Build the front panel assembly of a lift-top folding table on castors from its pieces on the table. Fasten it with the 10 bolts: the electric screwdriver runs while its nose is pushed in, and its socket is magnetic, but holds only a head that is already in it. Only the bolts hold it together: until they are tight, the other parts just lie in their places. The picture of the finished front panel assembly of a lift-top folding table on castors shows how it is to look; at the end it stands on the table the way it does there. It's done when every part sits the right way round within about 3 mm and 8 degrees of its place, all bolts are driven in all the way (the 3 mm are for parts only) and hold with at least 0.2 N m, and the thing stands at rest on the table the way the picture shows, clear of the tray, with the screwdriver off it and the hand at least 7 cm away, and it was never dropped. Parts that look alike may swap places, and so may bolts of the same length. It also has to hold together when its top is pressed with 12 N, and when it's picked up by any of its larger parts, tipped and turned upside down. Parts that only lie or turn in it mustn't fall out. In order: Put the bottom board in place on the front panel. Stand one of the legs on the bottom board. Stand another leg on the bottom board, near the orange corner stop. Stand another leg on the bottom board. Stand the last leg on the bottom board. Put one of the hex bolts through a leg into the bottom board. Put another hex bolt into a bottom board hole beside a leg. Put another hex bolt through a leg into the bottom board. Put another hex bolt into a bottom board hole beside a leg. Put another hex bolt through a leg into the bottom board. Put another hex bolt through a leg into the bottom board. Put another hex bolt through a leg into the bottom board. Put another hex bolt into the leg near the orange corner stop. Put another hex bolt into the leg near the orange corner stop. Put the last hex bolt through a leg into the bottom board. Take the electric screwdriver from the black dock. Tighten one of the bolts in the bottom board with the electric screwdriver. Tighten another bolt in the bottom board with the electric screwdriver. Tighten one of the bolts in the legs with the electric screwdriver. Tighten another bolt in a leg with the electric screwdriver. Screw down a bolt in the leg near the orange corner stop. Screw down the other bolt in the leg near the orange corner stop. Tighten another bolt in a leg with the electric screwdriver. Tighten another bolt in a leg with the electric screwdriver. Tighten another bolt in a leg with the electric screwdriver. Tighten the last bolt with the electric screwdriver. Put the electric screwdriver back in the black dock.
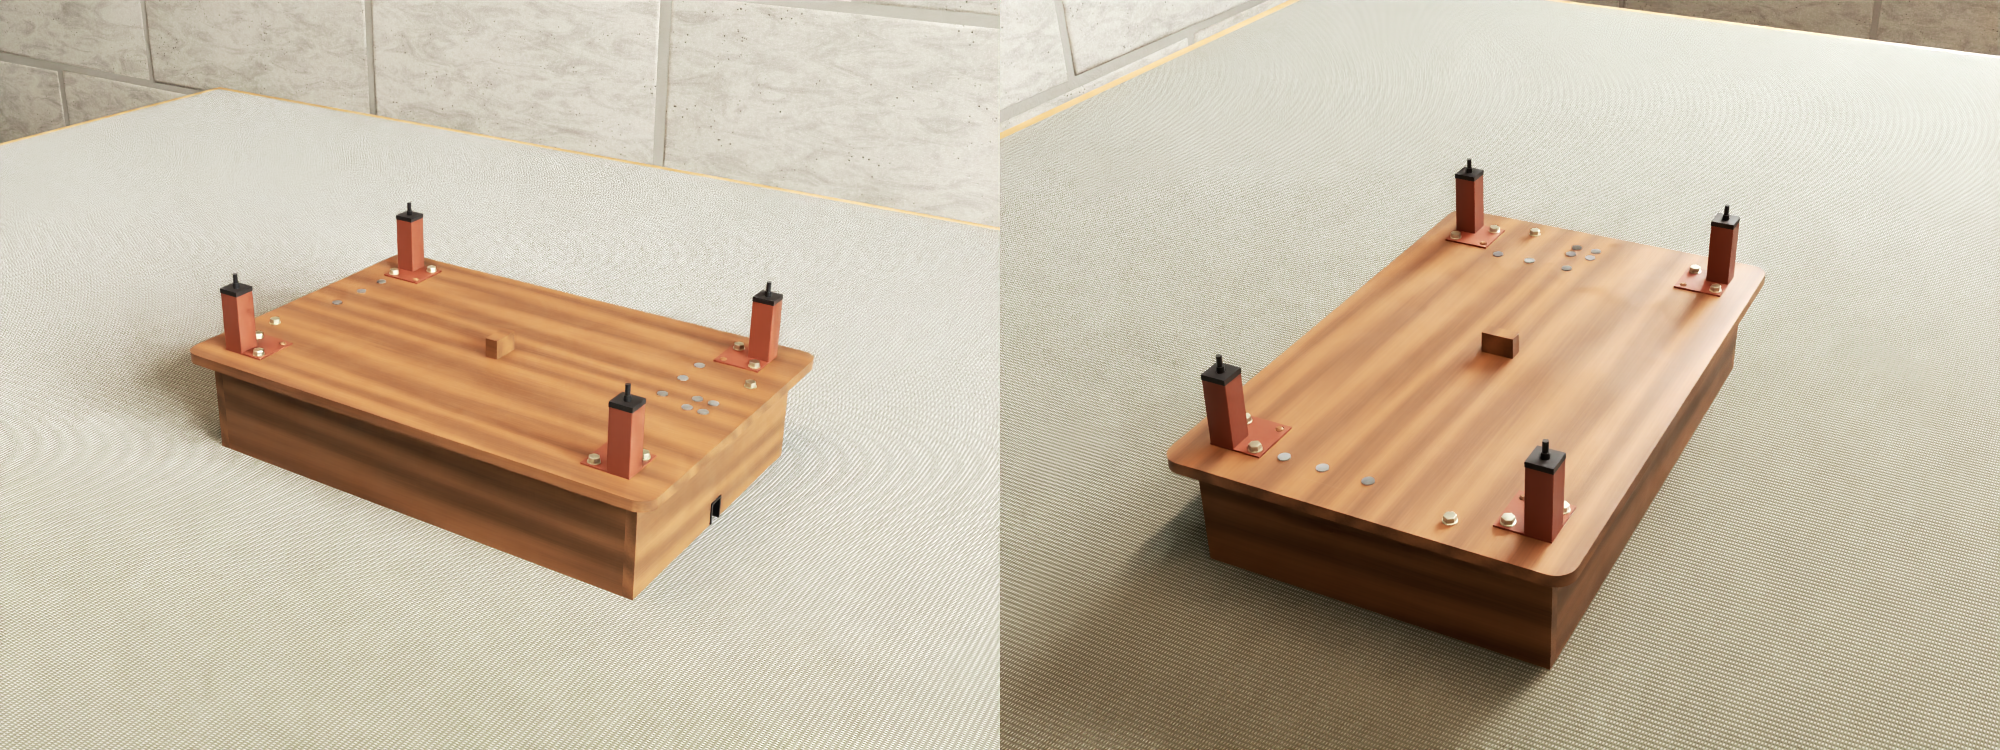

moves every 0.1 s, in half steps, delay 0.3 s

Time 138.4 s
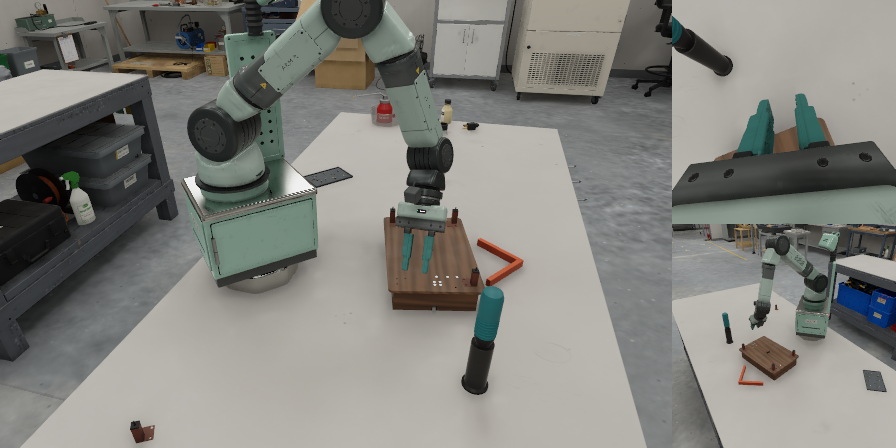C531 R536638431484583447404501529028e508516457

R409506449511518496500
R411506451513518494500
R412506453511516494500
R409508451511518494500
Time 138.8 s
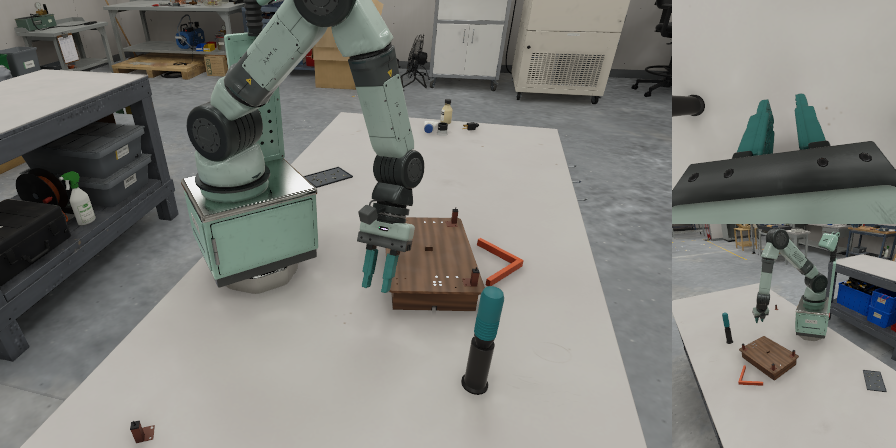C531 R513639419481589459410501544028e497510446

R411506451511518494500
R413506451511518494500
R412506453509518493500
R410506453510518491500
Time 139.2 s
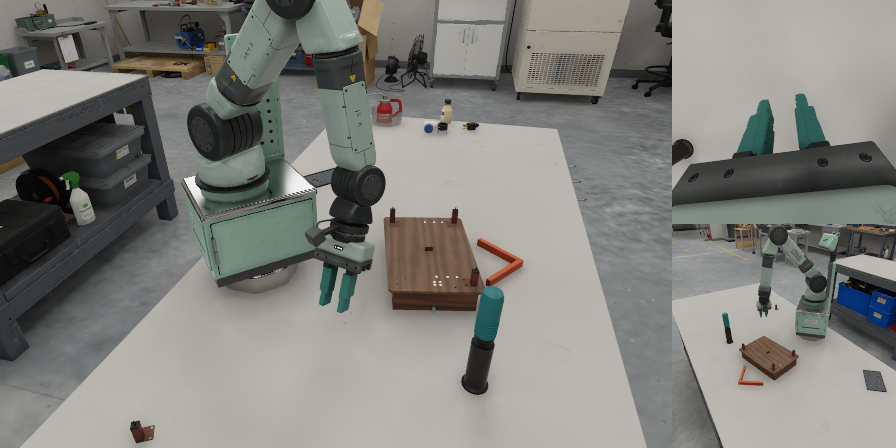C531 R493641408480593470417501555028e486507437

R413506451510516491500
R415508450510516491500
R411508449510518491500
R411508449508518491500
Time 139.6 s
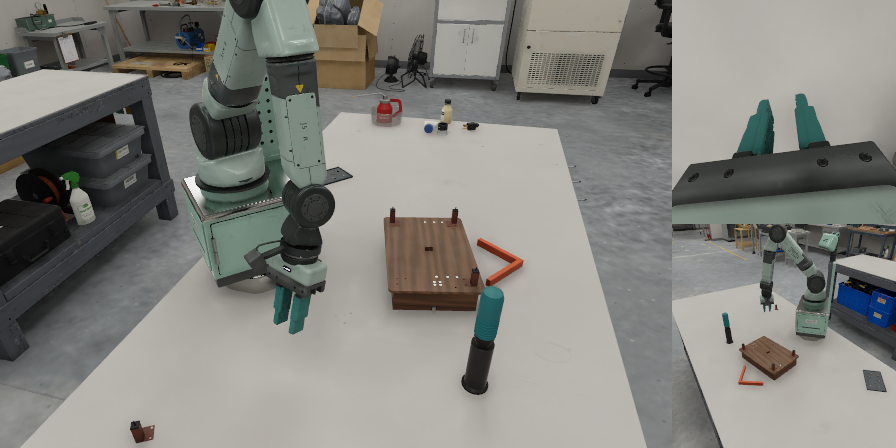C531 R473642397483596480425501566028e472507427

R411506449508518491500
R411504449508518491500
R411504449508518489500
R409506449508518489500
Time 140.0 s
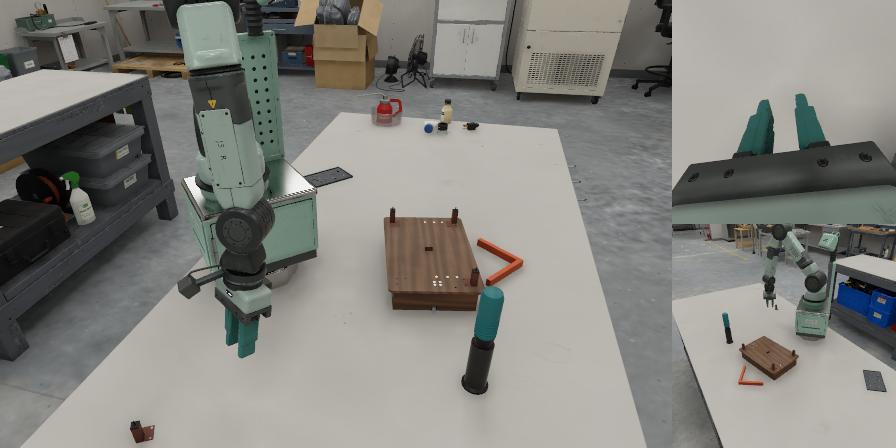C531 R454644386487599488435501576028e447510417

R413508451508516489500
R420512455506514491500
R439520464503512492500
R454528472503510494500
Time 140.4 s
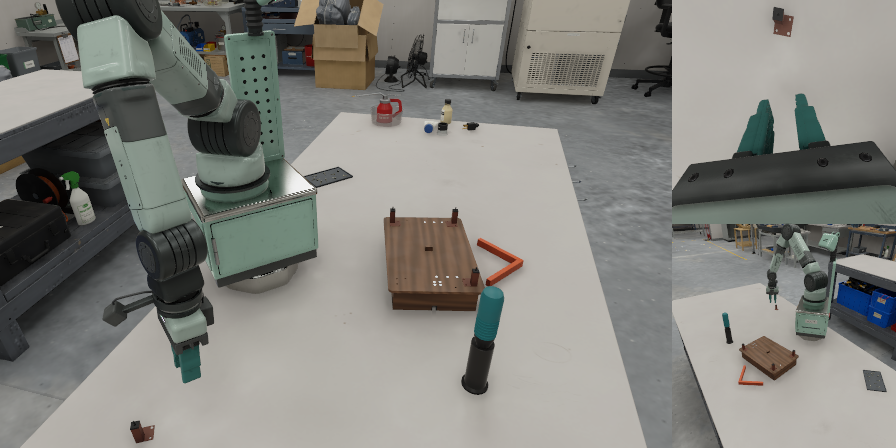C531 R434645375494600496446500584028e419517414

R468532483503506496500
R485530490
R495520495
R498508498
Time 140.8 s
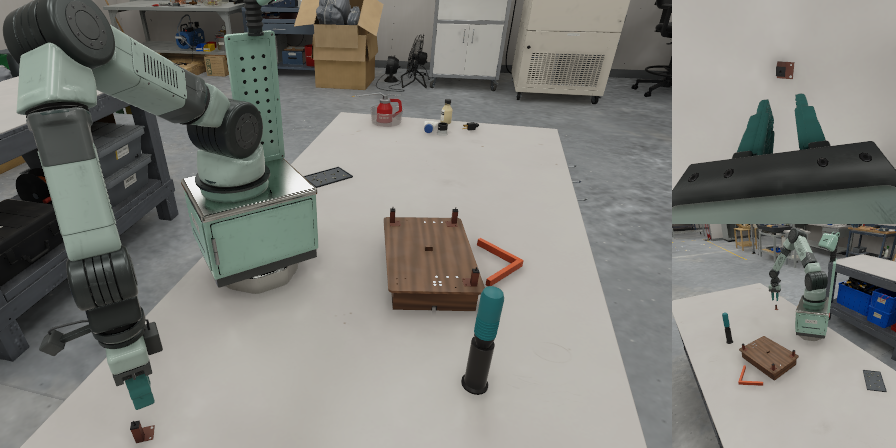C531 R422649368499600499453500588028e409523413

hold
hold
hold
hold
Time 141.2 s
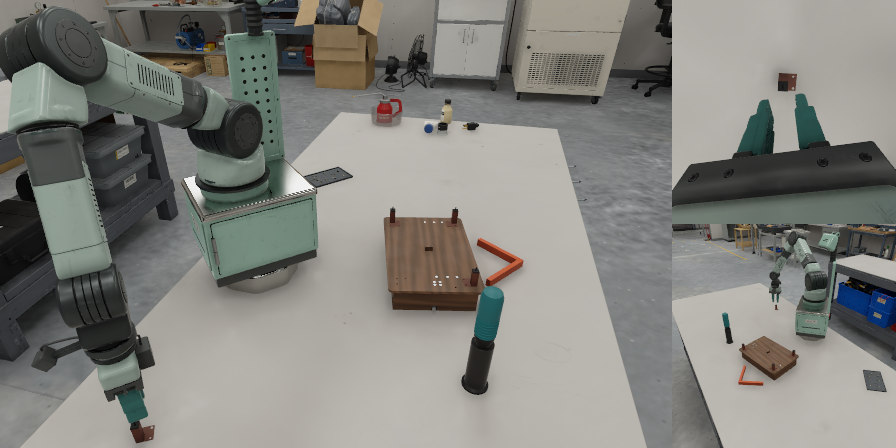C531 R420654367500600500453500588028e407527411

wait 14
R498506500500506500500
R494520499500514500500
R492530497500520500500
R493534495500522500500
R492536497500520500500
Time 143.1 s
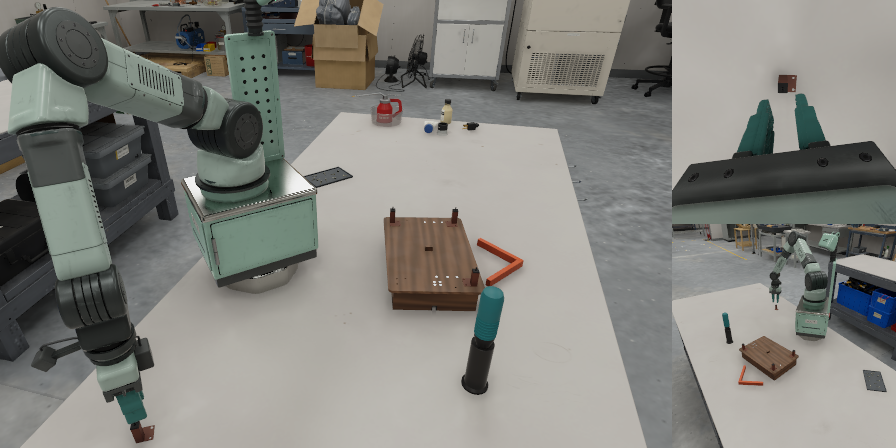C531 R420655367500600500456500590028e407528410

R494532497500516500500
R496528497500510500500
R498524500500506500500
R498518500
